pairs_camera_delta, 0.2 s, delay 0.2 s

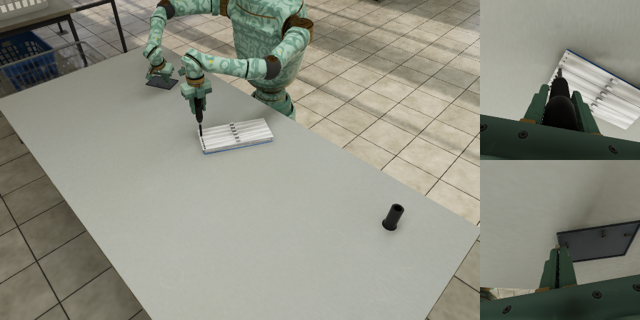R -373 -408 1724, 13 40 91, -96 -18 22, 2. L -168 -206 1352, 0 72 69, 87 -35 36, 34. Base. Camera 965, -1 -72 -70

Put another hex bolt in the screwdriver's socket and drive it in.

R: position x=+37 y=+43 z=-61 rotation rx=-23.0 ry=-17.0 rz=-14.5 grip=-2 | L: position x=+0 y=+5 z=+4 rotation rx=+0.2 ry=+0.1 rz=-0.2 grip=-10 | base forward=+0 left=+0 turn_left=+0.0
